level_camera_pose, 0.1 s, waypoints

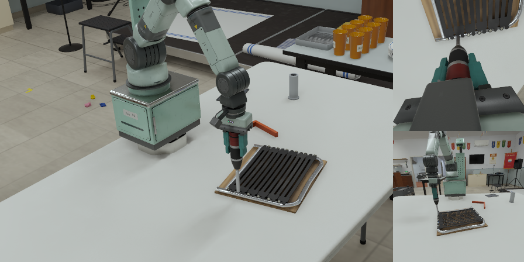R 54 828 1404, 0 100 0, 87 0 -49, 37. Camera 1006, -4 47 88, 100 8 0
R514707601500600500587500451037

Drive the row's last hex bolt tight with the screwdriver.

R514705601500600500591500458000
